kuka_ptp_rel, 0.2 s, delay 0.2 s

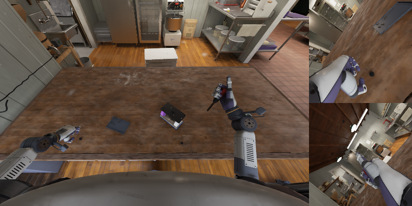R joints -8 17 22 112 110 -37 12, 513 -293 333, 44 87 21, 87 -48 16, 0, tips 68 94 80, 22 40 75, 5 33 61, -12 30 58, -27 40 69. L joints -39 56 17 100 61 -31 -20, 374 521 28, 7 16 -99, -97 24 -3, 12, tips 17 -28 106, 17 -67 107, 7 -44 74, -10 -40 66, -21 -39 60. Torso joints 755. Base. Head 0 52. Camera 126 0 699, 61 0 -79, 0 -100 0

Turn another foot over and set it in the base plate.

R: PTP_REL {A1 0.00, A2 0.03, A3 -0.06, A4 0.07, A5 -0.09, A6 0.09, A7 0.09}
L: PTP_REL {A1 1.79, A2 -9.92, A3 -0.39, A4 2.69, A5 -19.24, A6 0.68, A7 -0.85}
L: GRIP(12.0)
